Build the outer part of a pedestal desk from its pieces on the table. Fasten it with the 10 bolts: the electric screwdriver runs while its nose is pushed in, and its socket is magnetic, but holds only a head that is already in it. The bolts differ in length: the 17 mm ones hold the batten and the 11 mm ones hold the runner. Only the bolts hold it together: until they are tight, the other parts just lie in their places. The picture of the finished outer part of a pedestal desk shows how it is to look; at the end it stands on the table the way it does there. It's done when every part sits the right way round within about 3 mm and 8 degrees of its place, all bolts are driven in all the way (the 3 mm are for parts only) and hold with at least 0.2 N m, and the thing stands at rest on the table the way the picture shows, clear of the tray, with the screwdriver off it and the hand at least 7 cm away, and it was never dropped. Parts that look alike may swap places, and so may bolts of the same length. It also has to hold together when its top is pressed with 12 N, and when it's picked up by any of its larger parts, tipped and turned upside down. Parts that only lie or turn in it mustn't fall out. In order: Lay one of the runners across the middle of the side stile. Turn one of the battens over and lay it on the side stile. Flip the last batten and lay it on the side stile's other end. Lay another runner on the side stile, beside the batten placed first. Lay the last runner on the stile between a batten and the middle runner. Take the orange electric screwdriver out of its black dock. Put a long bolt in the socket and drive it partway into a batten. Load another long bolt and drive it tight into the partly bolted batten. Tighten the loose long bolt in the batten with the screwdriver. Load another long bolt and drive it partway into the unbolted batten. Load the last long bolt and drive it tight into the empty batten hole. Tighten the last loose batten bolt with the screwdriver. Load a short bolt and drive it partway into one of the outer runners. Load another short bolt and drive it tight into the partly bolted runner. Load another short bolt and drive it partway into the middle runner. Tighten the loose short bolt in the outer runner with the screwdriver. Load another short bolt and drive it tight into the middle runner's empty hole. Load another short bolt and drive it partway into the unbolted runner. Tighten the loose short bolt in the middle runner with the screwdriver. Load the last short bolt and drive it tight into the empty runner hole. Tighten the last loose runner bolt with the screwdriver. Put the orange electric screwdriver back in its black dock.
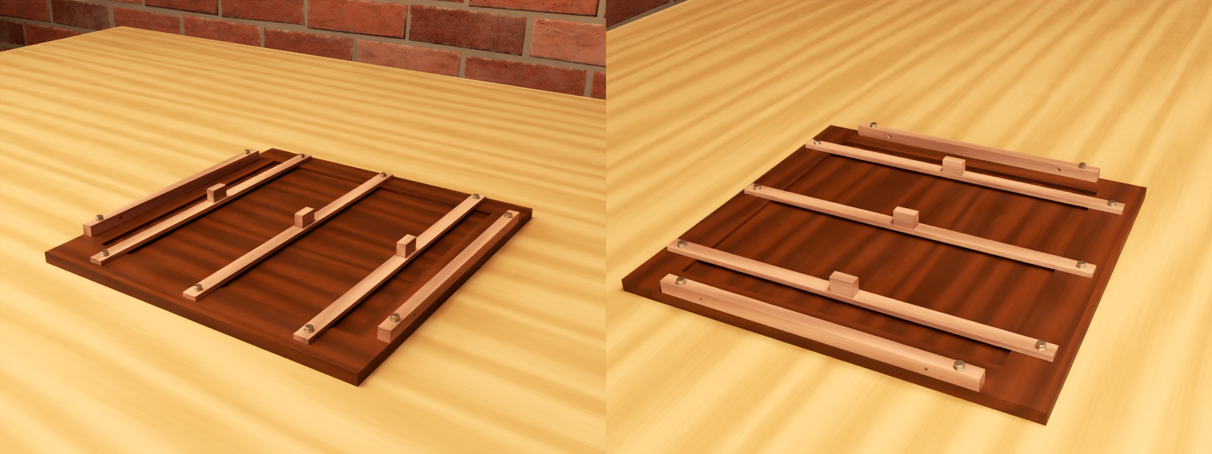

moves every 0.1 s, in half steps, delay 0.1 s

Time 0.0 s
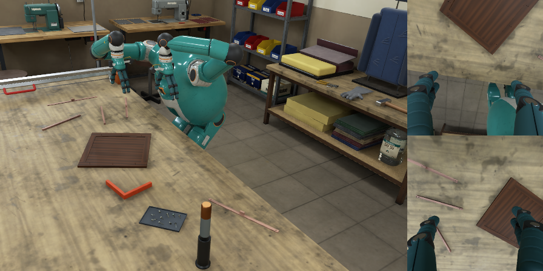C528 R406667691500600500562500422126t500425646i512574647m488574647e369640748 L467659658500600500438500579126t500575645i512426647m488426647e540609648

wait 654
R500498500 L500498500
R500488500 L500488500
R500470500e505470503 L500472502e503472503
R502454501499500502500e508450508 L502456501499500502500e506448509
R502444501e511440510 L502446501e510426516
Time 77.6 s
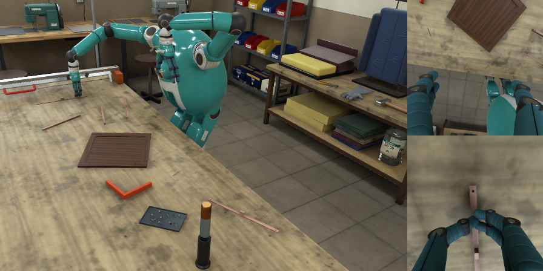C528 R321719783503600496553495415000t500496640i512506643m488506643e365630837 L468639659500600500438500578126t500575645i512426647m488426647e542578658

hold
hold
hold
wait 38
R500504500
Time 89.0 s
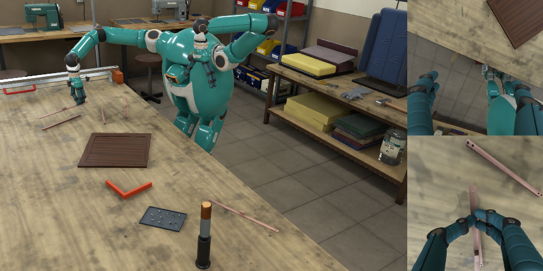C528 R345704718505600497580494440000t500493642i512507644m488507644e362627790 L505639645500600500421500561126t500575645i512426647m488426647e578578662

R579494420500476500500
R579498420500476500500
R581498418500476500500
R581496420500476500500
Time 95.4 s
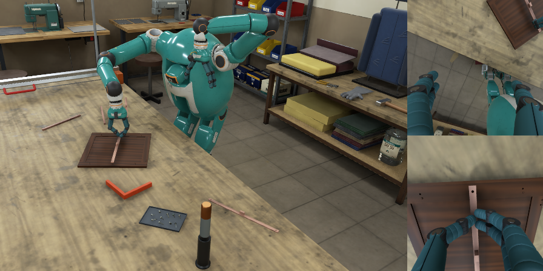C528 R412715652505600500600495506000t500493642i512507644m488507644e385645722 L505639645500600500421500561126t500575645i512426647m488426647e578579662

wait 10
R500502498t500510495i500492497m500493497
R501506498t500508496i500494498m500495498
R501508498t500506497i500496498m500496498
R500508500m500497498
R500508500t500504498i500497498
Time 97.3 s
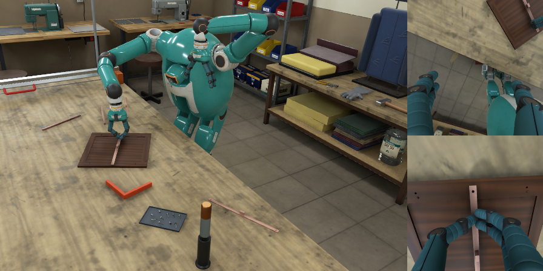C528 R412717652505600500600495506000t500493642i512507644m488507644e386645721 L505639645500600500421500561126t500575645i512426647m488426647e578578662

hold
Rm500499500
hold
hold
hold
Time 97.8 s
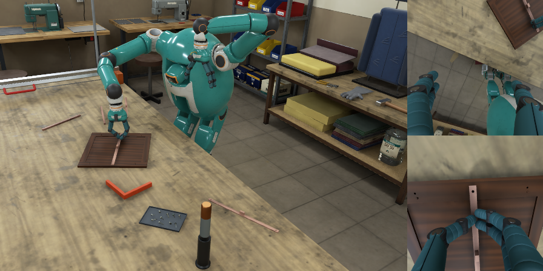C528 R412717652505600500600495506000t500493642i512507644m488507644e386645721 L505639645500600500421500561126t500575645i512426647m488426647e578578662

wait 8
Ri500499500
hold
hold
hold
hold
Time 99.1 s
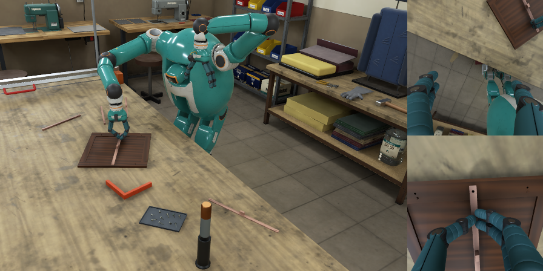C528 R412717652505600500600495506000t500493642i512507644m488507644e386645722 L505639645500600500421500561126t500575645i512426647m488426647e578578662

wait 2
R500502500
R499502502
R499502504
hold
R500502500
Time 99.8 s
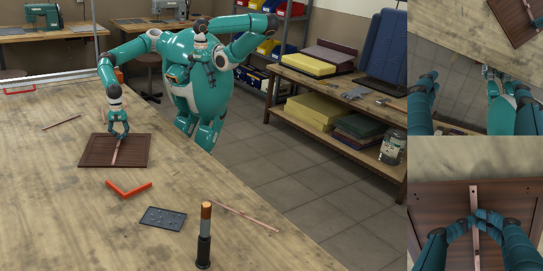C528 R411718652505600500600495506000t500493642i512507644m488507644e386646722 L505639645500600500421500561126t500575645i512426647m488426647e578578662

R501502498
hold
hold
hold
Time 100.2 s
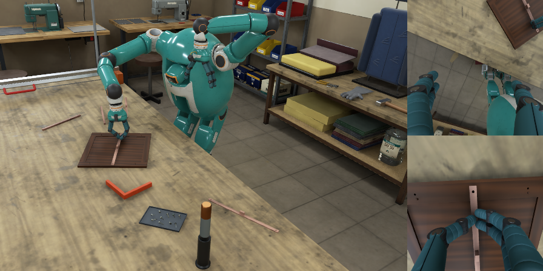C528 R412718652505600500600495506000t500493642i512507644m488507644e386646722 L505639645500600500421500561126t500575645i512426647m488426647e578578662

hold
hold
hold
hold
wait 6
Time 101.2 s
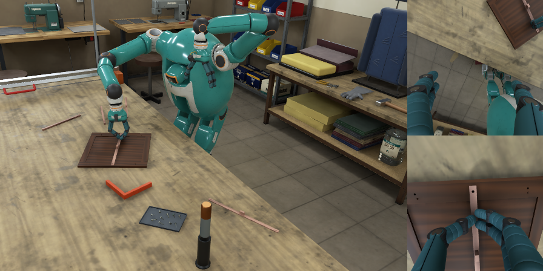C528 R412718652505600500600495506000t500493642i512507644m488507644e386646722 L505639645500600500421500561126t500575645i512426647m488426647e578578662

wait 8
Rt500501500m500500499
Rt500499500i500501500m500501500
hold
R500498498t500497501i500503501m500503501
R500492498t500493503i500507502m500507502
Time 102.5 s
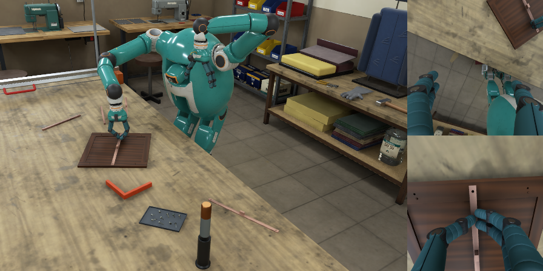C528 R412718652505600500600495506000t500492642i512508644m488508644e386646722 L505639645500600500421500561126t500575645i512426647m488426647e578578662

R498480499t500491503i500508502m500508502
R496466499t500490503i500510502m500510502
R498452500t500492501
R500444500t500494500i500506500m500506500
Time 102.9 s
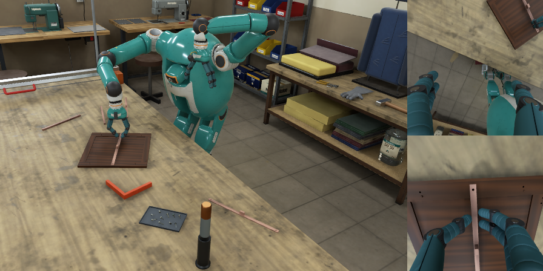C528 R411713651505600500600495506014t500484645i512515646m488515646e385644722 L505639645500600500421500561126t500575645i512426647m488426647e578578662

R500454500t500496500i500504500m500504500
R500470500t500497500
R500486500
hold
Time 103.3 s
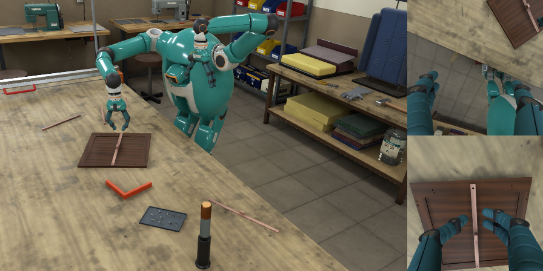C528 R411703651505600500600495506026t500477645i512521647m488521646e384639722 L505639645500600500421500561126t500575645i512426647m488426647e578578662

hold
hold
R500500500
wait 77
Ri500501500
Rt500494502i500507502m500507502
Rt500479505i500523505m500523505
Rt500464504i500540503m500535503
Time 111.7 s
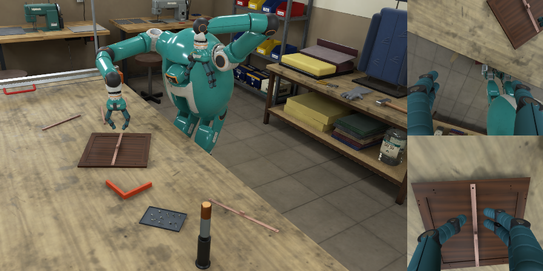C528 R411703651505600500600495506042t500470648i512529649m488529649e384639722 L505639645500600500421500561126t500575645i512426647m488426647e578578662

Rt500458499i500542498m500544498
Rt500466495i500532495m500533496
Rm500519496
Ri500507498
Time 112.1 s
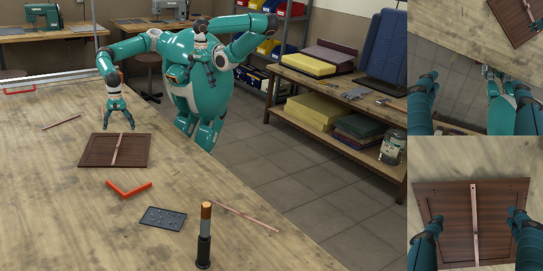C528 R411703651505600500600495506126t500427647i512572647m488572648e384639722 L505639645500600500421500561126t500575645i512426647m488426647e578578662

Rm500502499
Rt500500499
hold
R498500500t500504500i500497500m500497500
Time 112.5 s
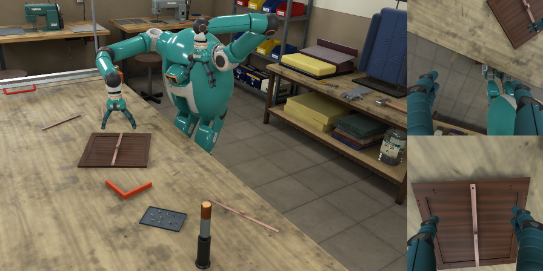C528 R411703651505600500600495506126t500425645i512574647m488574647e384639722 L505639645500600500421500561126t500575645i512426647m488426647e578578662

R489498507501502504500t500512500i500489500m500489500
R478498518500506508500t500513501i500489500m500489500
R458500531500514515500t500511500i500490499m500490499
R437504545501520520500t500507499i500490499m500490499e468482535
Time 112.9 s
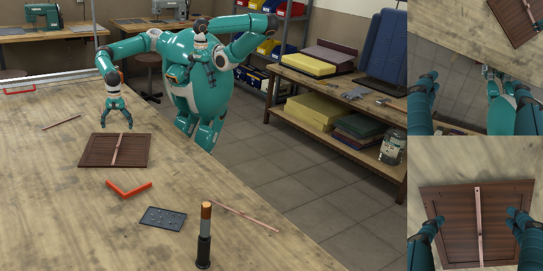C528 R406703655498600500600502500106t500438646i512562647m488562647e381637725 L505639645500600500421500561126t500575645i512426647m488426647e578578662

R425504554502522524500t500505500i500490500m500489500
R417502556502522526500t500505500i500489500m500488500
R416504558505522528500t500506500i500488500m500488499
R416508558507524527500t500507500i500489496m500488495
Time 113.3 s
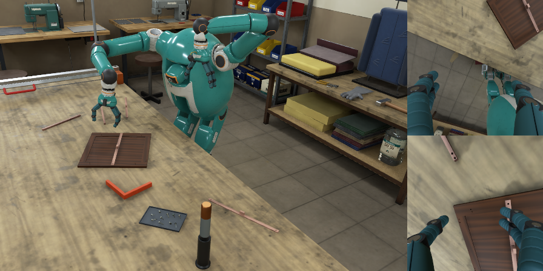C528 R390703666482598502597518486089t500444646i512551647m488550647e375634732 L505639645500600500421500561126t500575645i512426647m488426647e578578662

R419506557507524527500t500508500i500488491m500488489
R424504558509524527500t500508499i500487484m500487485
R428502557509524527500t500509496i500489488m500489489e489488521
R425502556511524526500t500509492i500490492m500490494
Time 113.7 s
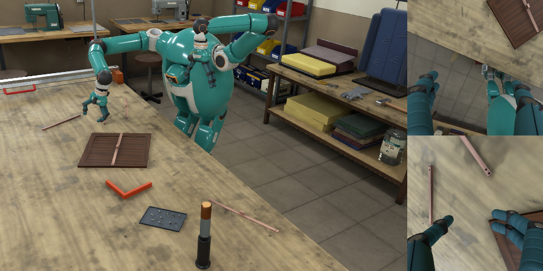C528 R370705681462591514586541469059t500455645i512532633m488531632e370632741 L505639645500600500421500561126t500575645i512426647m488426647e578578662

R422502552513524526500t500509489i500490498m500490498
R422506552513524526500t500512487i500494499m500495499
R420504553512522524500t500510491i500495500m500495500
R423506554514522521500t500508495i500497500
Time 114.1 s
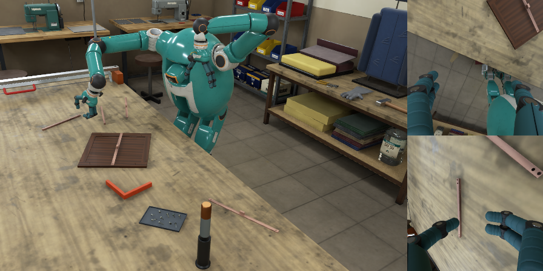C528 R352705692449581530570559459037t500469631i512524631m488523630e368633744 L505639645500600500421500561126t500575645i512426647m488426647e578578662

R439518544511518518500t500506499
R460528529507510513500t500505500
R479528514506504507500t500504500
R491524504t500504499i500498499m500498499
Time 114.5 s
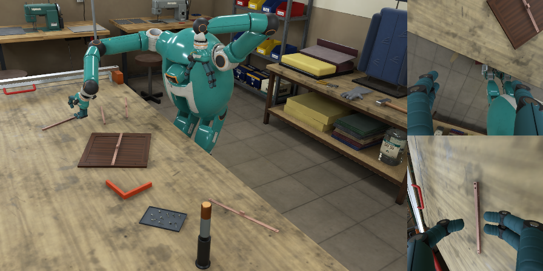C528 R342710700445573540559568457029t500475629i512521631m488521631e369636744 L505639645500600500421500561126t500575645i512426647m488426647e578578662

R500514500500500500500t500506498i500497498m500496498
Rt500507498i500495498m500495498
R500500498t500500501i500501501m500501501
hold
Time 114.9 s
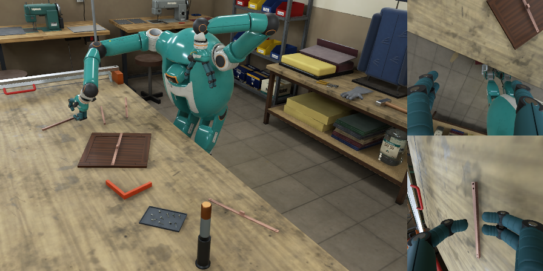C528 R342712700445573540559568457019t500481628i512518629m488518629e369638744 L505639645500600500421500561126t500575645i512426647m488426647e578578662

hold
hold
Rm500501500
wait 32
Rt500498500i500502500m500502500
R502500500497500497500t500496500i500504500m500504500e497490503
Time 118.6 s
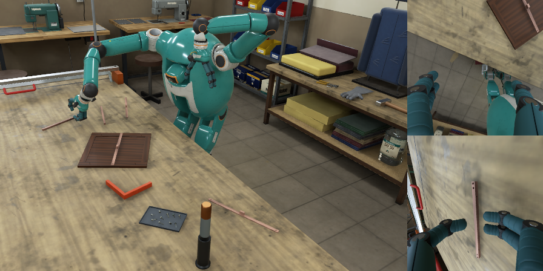C528 R342712700445573540559568457026t500478629i512521631m488521631e369638744 L505639645500600500421500561126t500575645i512426647m488426647e578578662

R504498499494500491500t500499500i500501500m500501500
R503498497487500483500t500491501i500509500m500509500
R502496493481500474500t500494502i500501500m500501500
R504498493476500469500t500492501i500508501m500508501
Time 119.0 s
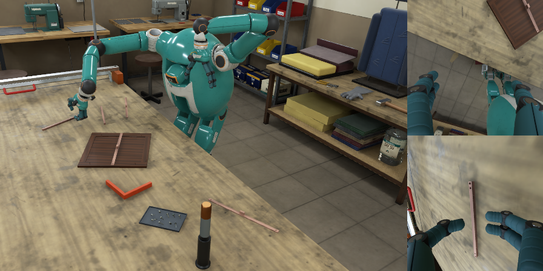C528 R343711699453581535566559453036t500472630i512526631m488526631e367636747 L505639645500600500421500561126t500575645i512426647m488426647e578579662

R506498492475500465500t500496503i500507506m500507506
R506500492475500465500t500496501i500508504m500508504
R506500492475500465500t500496505i500509508m500509508
R504500493474500463500t500493509i500510511m500510511
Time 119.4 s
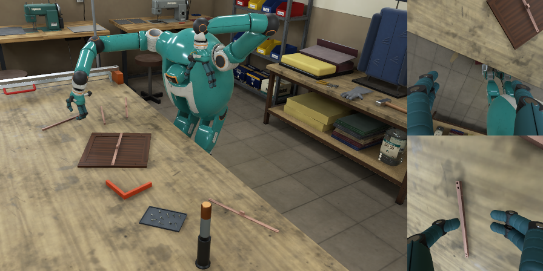C528 R345712696479596516578527444052t500465633i512535636m488535636e363634759 L505639645500600500421500561126t500575645i512426647m488426647e578579662

R504500493472500462500t500486512i500510508m500510508
R504502493473500466500t500494508i500505506m500505506
R505506495476500469500t500490504i500510502m500510502
R503508497484500477500t500483502i500517502m500517502
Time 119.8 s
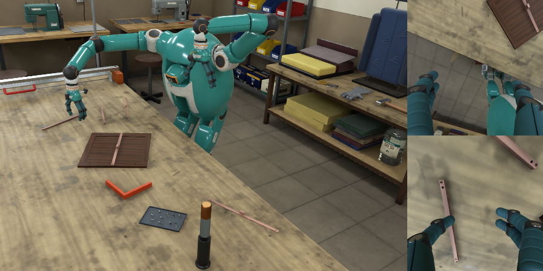C528 R347712694505600496581494442075t500454645i512547646m488547646e362636767 L505639645500600500421500561126t500575645i512426647m488426647e578579662

R500508500491500488500t500475501i500522501m500522501
R500506500495500495500t500480501i500520500m500520500
Ri500513499m500513499
Rt500494499
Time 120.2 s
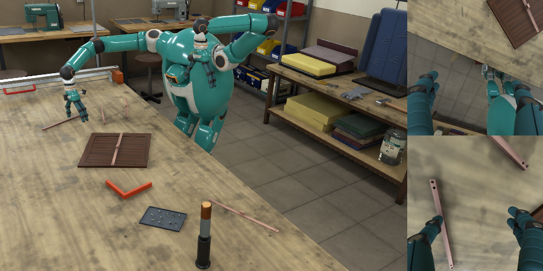C528 R347713694511599492580486442122t500430646i512569647m488570647e362638769 L505639645500600500421500561126t500575645i512426647m488426647e578579662

hold
hold
hold
hold
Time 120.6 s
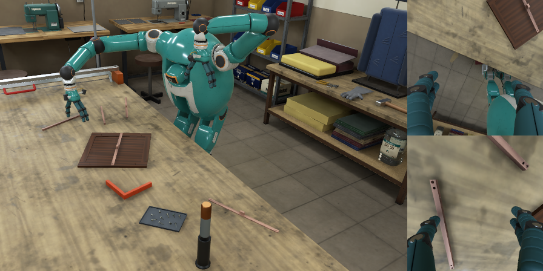C528 R347713694511599492580486442126t500426645i512573646m488573646e362638769 L505639645500600500421500561126t500575645i512426647m488426647e578578662

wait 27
R500502500
R501506498501500498500
R503510497
R501508498
R500504500
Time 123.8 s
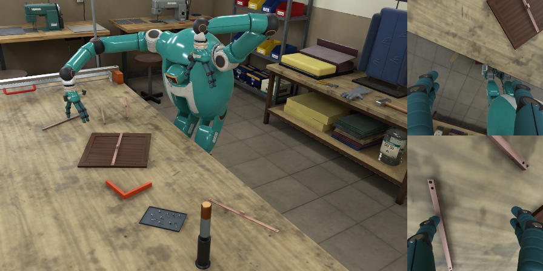C528 R348715694512599493580486442126t500426645i512573646m488573646e362639768 L505639645500600500421500561126t500575645i512426647m488426647e578579662

R500504500
R502504500e500494498
R502506500
R500504498
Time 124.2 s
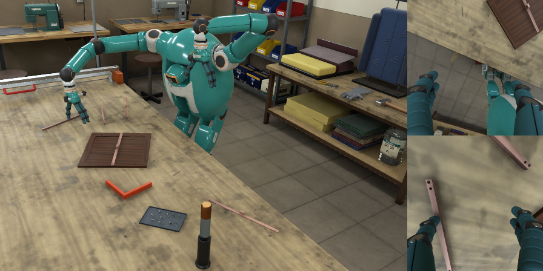C528 R348716694512599493580486442126t500426645i512573646m488573646e362638767 L505639645500600500421500561126t500575645i512426647m488426647e578579662

R500500500
Rt500501501
hold
hold
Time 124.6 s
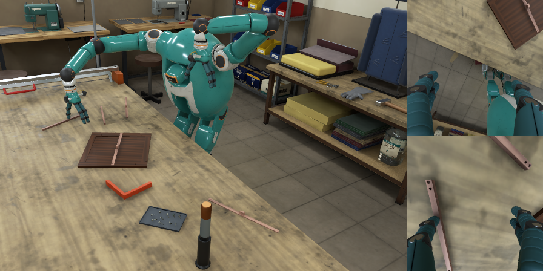C528 R348716694511599493580487442126t500426646i512573646m488573646e362638767 L505639645500600500421500561126t500575645i512426647m488426647e578579662

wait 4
R498502500t500501500
R496504501498500499500
R496504501
R495504503
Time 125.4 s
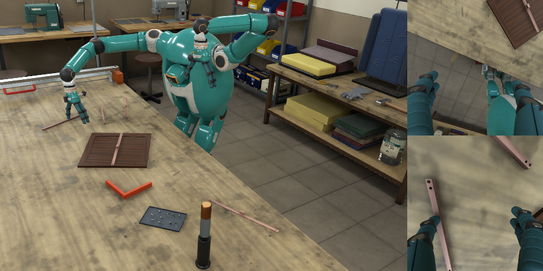C528 R347716694512599492580486442126t500427646i512573646m488573646e362638767 L505639645500600500421500561126t500575645i512426647m488426647e578579662

R493504504
R491506504
R491506504
R493506506
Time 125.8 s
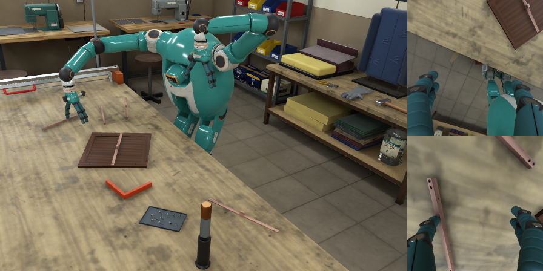C528 R345716695511599492580486442126t500426645i512573646m488573646e362638768 L505639645500600500421500561126t500575645i512426647m488426647e578579662

R494504508
R493502506
R493498506
R491494506
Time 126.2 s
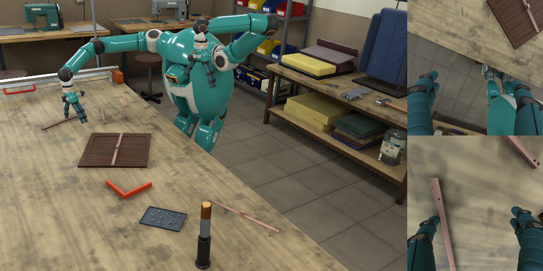C528 R344716696512599492580486442126t500426645i512573646m488573646e362639768 L505639645500600500421500561126t500575645i512426647m488426647e578579662

R495492503
R501492498
R508492492
R510492491
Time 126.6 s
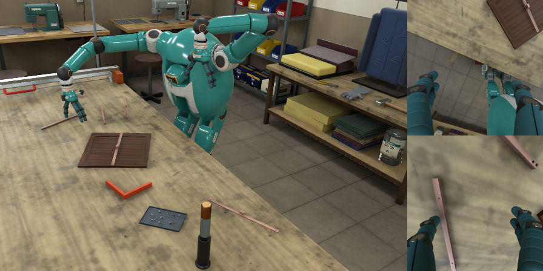C528 R344715696512599492580485442126t500427646i512573646m488573646e362638769 L505639645500600500421500561126t500575645i512426647m488426647e578579662

R509494494
R505498497
hold
R500500500
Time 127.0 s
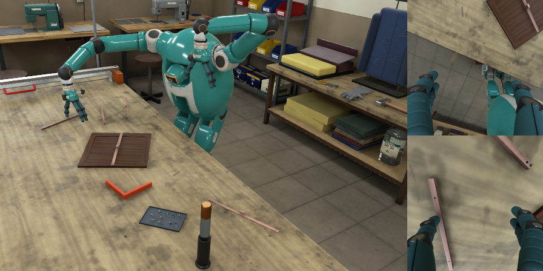C528 R345714695512599492580485442126t500427646i512573646m488573646e362638769 L505639645500600500421500561126t500575645i512426647m488426647e578579662

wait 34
R502502500500500502500
R502506501
hold
R500504502
